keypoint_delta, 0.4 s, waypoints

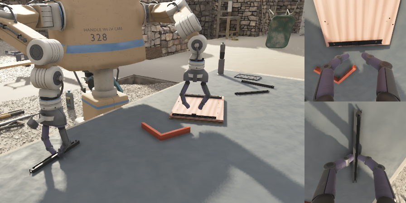R -293 422 749, 0 100 0, -90 0 43, 7, tips 0 -11 145, 0 13 146. L 162 364 1007, -1 100 0, 97 1 -25, 31, tips 0 24 146, 0 -23 146. Base. Camera 1196, 0 33 95, 100 0 0

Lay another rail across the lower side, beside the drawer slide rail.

R517451509493499502508499500t500530481i500457469 L500500500504500498496500500t500500500i500500500 B500500500
